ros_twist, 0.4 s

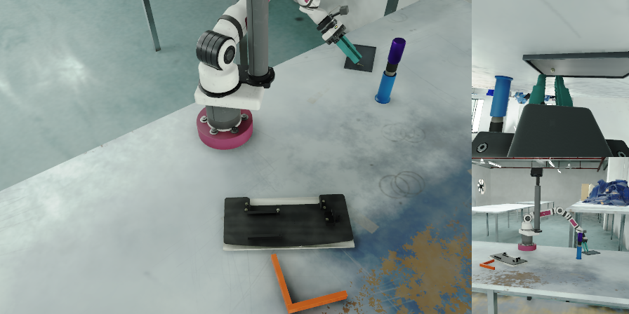R -385 380 30, 31 74 -60, -92 38 0, 13. Camera 812 264 857, -63 -18 -76, -21 98 -6

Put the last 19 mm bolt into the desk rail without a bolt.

twist: {linear: {x: -0.003, y: 0.006, z: -0.008}, angular: {x: 0.00, y: 0.00, z: 0.00}}
gripper: {position: 0.013}
